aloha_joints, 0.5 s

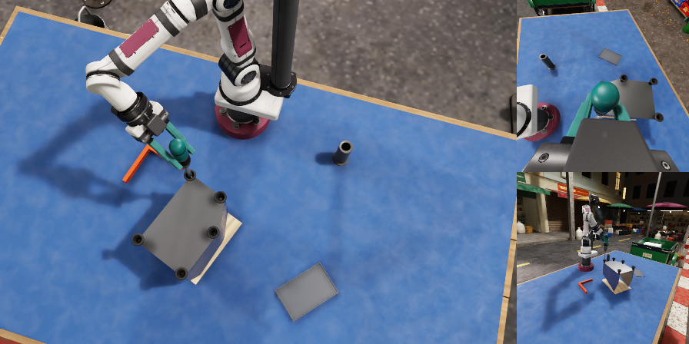R joints 38 -2 109 3 106 -150, 285 -38 347, 21 60 -78, 95 -32 1, 34. Camera 560 228 1307, -29 -10 -95, -29 96 -1
[0.665, -0.030, 1.906, 0.057, 1.855, -2.616, 0.42]

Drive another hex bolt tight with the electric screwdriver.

[0.668, -0.022, 1.911, 0.064, 1.853, -2.623, 0.30]
